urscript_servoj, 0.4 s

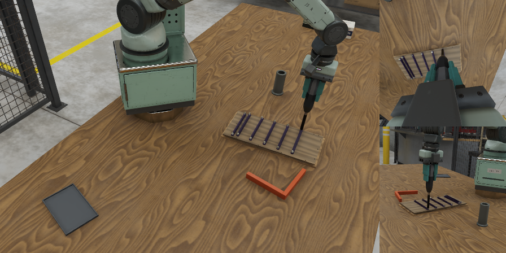R joints -43 53 29 85 -30 50 -57, 271 458 167, 0 -1 -100, 66 75 0, 30. Camera 1068 -148 809, -74 19 -65, 24 97 1
servoj([-0.7563, 0.9221, 0.4984, 1.4848, -0.5244, 0.8759, -0.9957])
rq_move(174)

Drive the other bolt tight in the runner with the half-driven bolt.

servoj([-0.7527, 0.9160, 0.4993, 1.4991, -0.5248, 0.8623, -0.9934])
rq_move(255)
